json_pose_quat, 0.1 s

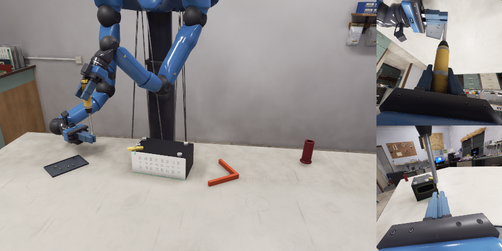R 520 -166 100, 44 90 -1, 90 -44 0, 4. L 540 -170 293, 52 -37 -78, 58 82 0, 34. Base. Camera 1505 341 609, -91 -10 -39, -11 99 1
{"right": {"position": [0.520, -0.166, 0.100], "rotation": [0.375, -0.603, -0.376, -0.596], "gripper": 0.004}, "left": {"position": [0.540, -0.170, 0.293], "rotation": [0.319, 0.285, 0.898, -0.102], "gripper": 0.034}, "base": [0.000, 0.000, 0.000]}

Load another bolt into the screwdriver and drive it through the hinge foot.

{"right": {"rotation": [0.375, -0.602, -0.376, -0.596], "gripper": 0.007}, "left": {"position": [0.540, -0.170, 0.298], "gripper": 0.024}}
